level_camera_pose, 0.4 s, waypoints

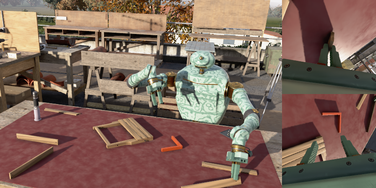R 126 601 1558, 25 87 -43, 45 -50 -74, 62. L 479 794 1082, -18 82 -55, 26 -50 -83, 7. Base. Camera 826, 1 33 94, 100 -3 0
R532650640525587457545450426062 L620698520482582445526450417007 B500500500

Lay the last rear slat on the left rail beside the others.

L620698521482582445526450417000
